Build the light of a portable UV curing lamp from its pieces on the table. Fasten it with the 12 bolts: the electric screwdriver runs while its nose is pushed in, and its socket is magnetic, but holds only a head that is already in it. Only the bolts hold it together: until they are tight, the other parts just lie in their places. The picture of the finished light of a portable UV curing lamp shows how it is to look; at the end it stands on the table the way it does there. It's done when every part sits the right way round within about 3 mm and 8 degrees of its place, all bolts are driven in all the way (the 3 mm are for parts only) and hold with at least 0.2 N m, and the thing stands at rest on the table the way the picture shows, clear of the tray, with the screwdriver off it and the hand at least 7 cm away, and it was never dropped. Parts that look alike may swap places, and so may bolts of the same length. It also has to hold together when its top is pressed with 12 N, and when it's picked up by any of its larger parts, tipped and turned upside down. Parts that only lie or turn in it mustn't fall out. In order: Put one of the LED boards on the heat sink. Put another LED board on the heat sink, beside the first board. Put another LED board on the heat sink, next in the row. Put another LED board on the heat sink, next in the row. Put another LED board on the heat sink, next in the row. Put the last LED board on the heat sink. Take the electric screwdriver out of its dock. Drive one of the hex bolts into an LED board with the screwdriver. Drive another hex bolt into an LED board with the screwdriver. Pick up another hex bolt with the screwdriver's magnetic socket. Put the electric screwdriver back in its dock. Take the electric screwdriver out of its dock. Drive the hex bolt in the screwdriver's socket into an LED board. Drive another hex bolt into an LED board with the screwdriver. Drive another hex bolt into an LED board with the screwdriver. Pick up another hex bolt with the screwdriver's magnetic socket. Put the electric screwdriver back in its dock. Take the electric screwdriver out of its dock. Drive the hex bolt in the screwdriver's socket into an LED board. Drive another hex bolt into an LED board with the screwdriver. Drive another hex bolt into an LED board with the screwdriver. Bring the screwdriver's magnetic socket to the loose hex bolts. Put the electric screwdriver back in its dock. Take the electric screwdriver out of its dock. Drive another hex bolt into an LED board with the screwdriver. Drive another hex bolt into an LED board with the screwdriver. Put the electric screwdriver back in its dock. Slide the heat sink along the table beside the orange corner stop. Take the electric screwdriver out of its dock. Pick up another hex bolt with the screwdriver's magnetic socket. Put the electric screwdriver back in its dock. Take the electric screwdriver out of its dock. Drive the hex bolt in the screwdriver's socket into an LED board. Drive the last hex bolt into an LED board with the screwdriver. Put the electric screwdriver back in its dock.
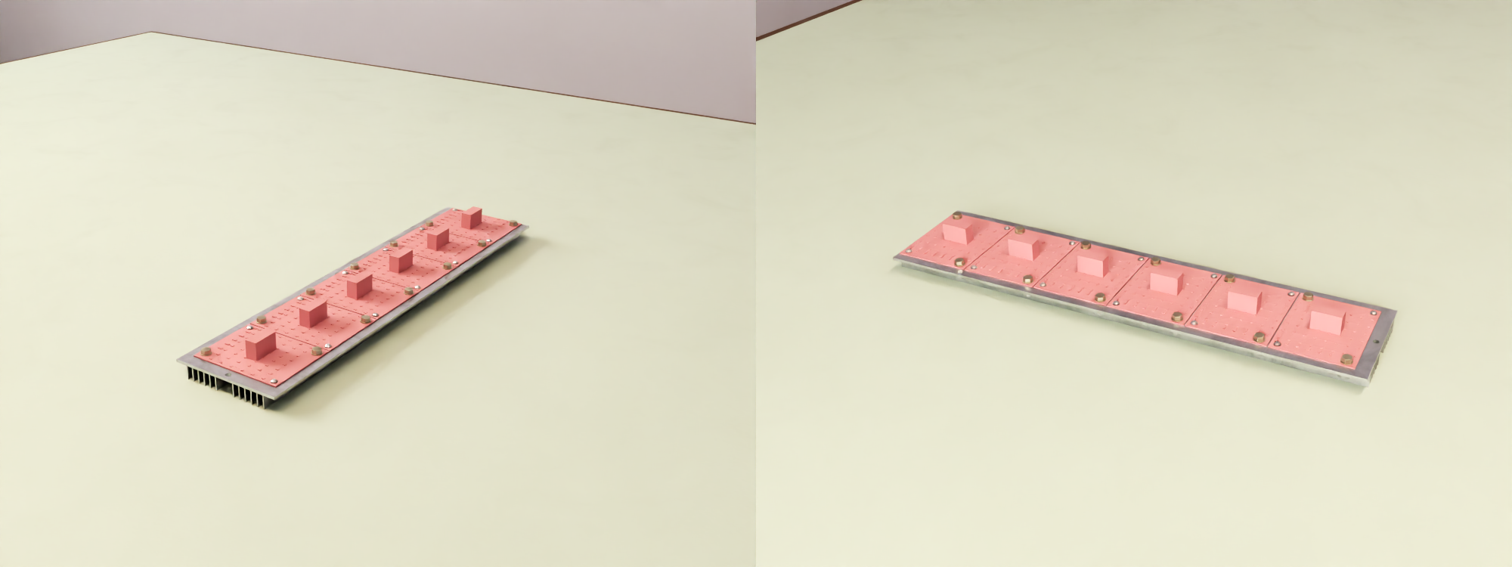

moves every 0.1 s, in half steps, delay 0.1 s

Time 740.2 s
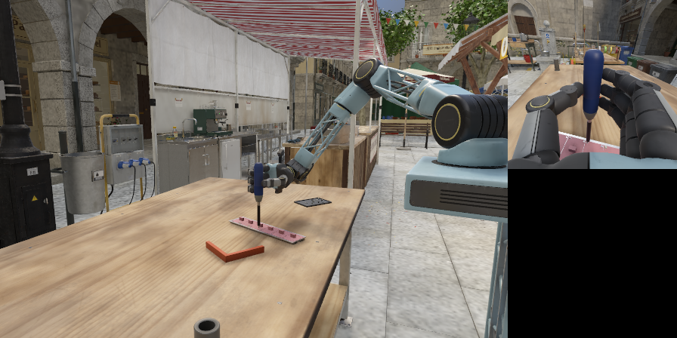C509 R505558536444499417417499556025t500474675i530523678m500522677r470522677e614467579

hold
hold
hold
hold
hold
hold
Rm500487496
Rt500525490
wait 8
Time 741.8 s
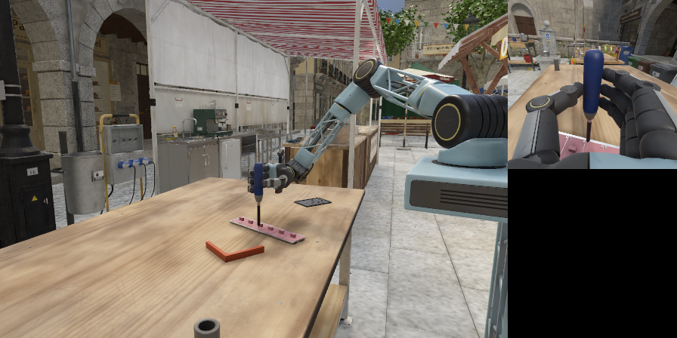C509 R505558536444499417417499556025t500474675i530523678m500522677r470522677e614467579

hold
hold
hold
hold
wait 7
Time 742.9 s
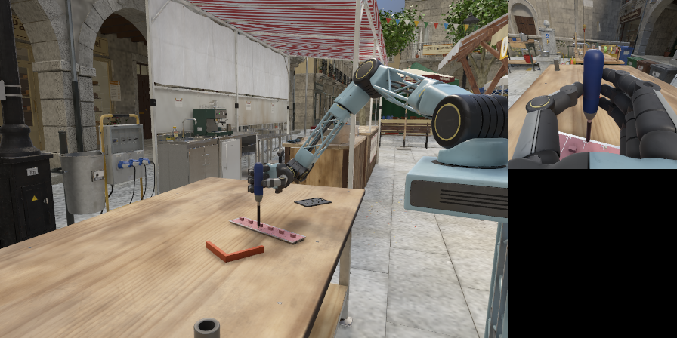C509 R505558536444499417417499556025t500474675i530523678m500522677r470522677e614467579

hold
hold
hold
hold
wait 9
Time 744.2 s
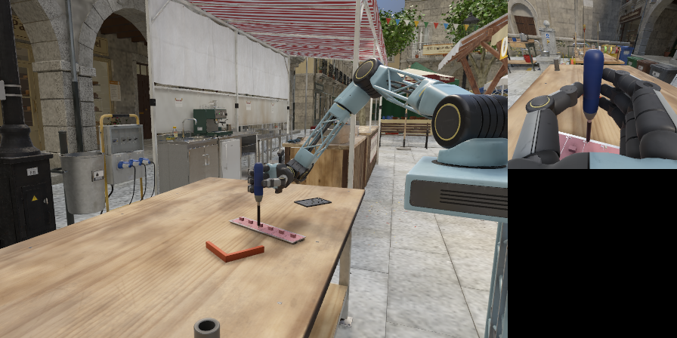C509 R505558536444499417417499556025t500474675i530523678m500522677r470522677e614467579

hold
hold
hold
hold
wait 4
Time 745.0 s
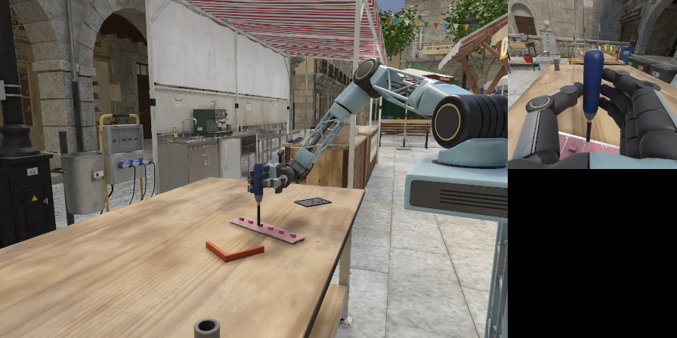C509 R505558536444499417417499556025t500474675i530523678m500522677r470522677e614467579

hold
hold
hold
hold
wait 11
